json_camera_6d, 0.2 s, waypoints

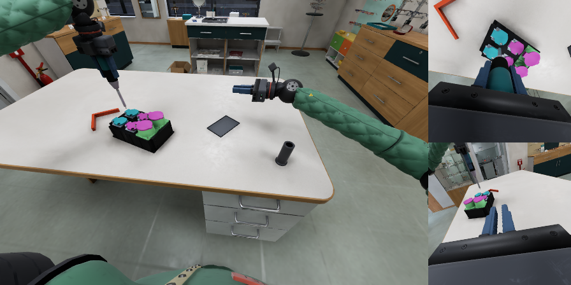R 91 -223 653, -95 -14 27, 29 -68 67, 11. L -390 -256 588, 0 69 72, 99 9 -8, 36. Base. Camera 521, 0 -70 -72
{"right": {"position": [0.091, -0.223, 0.653], "rotation": [-0.092, -0.720, -0.688, 0.290, -0.680, 0.674], "gripper": 0.011}, "left": {"position": [-0.390, -0.256, 0.588], "rotation": [0.122, -0.714, 0.689, 0.993, 0.089, -0.083], "gripper": 0.036}, "base": [0.000, 0.000, 0.000]}

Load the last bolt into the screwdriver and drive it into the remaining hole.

{"right": {"position": [0.090, -0.223, 0.653], "rotation": [-0.090, -0.720, -0.688, 0.289, -0.680, 0.674], "gripper": 0.011}, "left": {"position": [-0.425, -0.244, 0.591], "rotation": [0.122, -0.713, 0.690, 0.993, 0.091, -0.081], "gripper": 0.029}, "base": [0.000, 0.000, 0.000]}
